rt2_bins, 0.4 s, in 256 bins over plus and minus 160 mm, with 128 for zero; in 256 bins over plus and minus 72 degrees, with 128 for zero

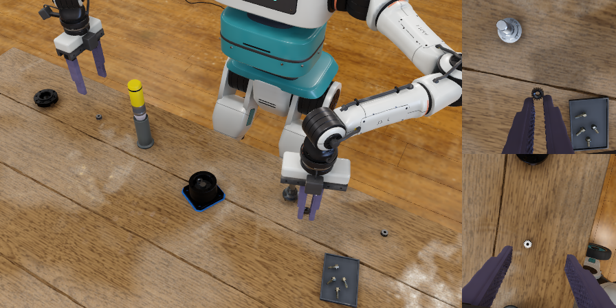R 389 -379 120, 0 0 -100, -100 -2 0, 74. L 489 312 102, 0 0 -100, -34 94 1, 13. Base. Camera 1085 457 945, -58 -33 -74, -49 87 0

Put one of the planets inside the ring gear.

0 130 108 77 128 128 98 136 127 57 127 128 127 100 238 128 128 128
